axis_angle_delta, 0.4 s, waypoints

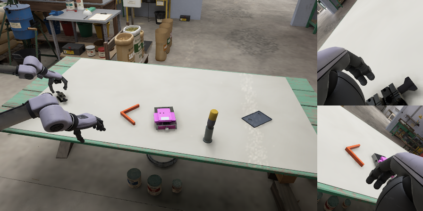R 418 -271 172, 13 11 -99, 75 64 17, 66, tips 14 6 124, 24 87 125, 5 87 125, -14 88 122, -37 87 110. L 267 314 75, -1 0 -100, -93 -36 1, 57, tips 15 -11 125, 24 -83 125, 5 -83 125, -11 -40 66, -27 -38 60. Base. Camera 459 -1042 827, 27 77 -58, 95 -32 1

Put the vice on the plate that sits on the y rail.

right position: 0.0 0.0 0.0; gripper: 6.6; thumb: 0.0 0.0 0.0; index: 0.0 0.0 0.0; middle: 0.0 0.1 0.0; ring: 0.0 0.0 0.0; little: 0.0 0.0 0.0
left position: -0.1 0.3 -6.0; rotation: -0.57 -0.78 -0.27 0.5; gripper: 5.7; thumb: 0.0 0.0 0.0; index: 0.0 0.0 0.0; middle: 0.0 0.0 0.0; ring: 0.0 0.0 0.0; little: 0.0 0.0 0.0
base: 0.0 0.0 0.0
